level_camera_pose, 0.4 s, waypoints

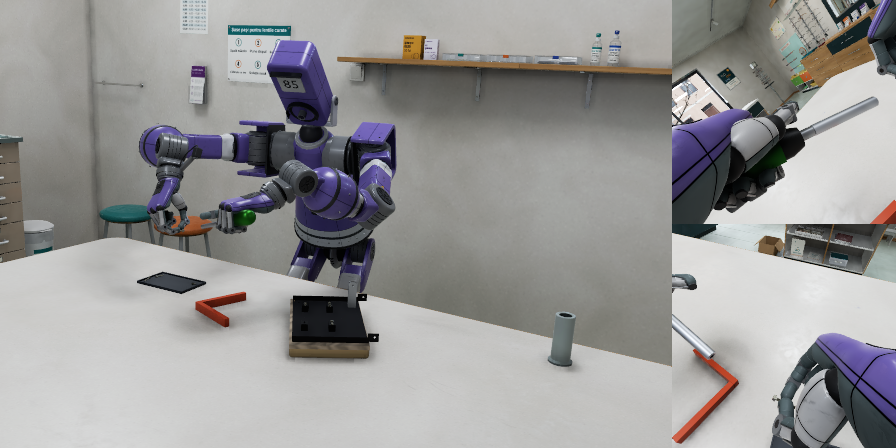R -359 409 1570, 45 90 -3, -53 23 -82, 0, tips 18 41 106, 19 54 107, 6 44 68, -10 41 61. L -229 387 1408, -32 92 -22, 82 38 42, 0, tips 66 -95 79, 21 -31 72, 5 -28 60, -10 -25 55. Base. Camera 1324, 1 23 97, 100 -4 0
R410602643545590497447523418000t500500500i500500500m500500500r500500500 L443597602468592478582538542000t500500500i500500500m500500500r500500500 B500500500

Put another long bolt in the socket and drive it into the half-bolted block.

R415602638547587486432526432001t500501499i500498499 L435603607463592484581540543000t499500501i501500494m500496498r499496496
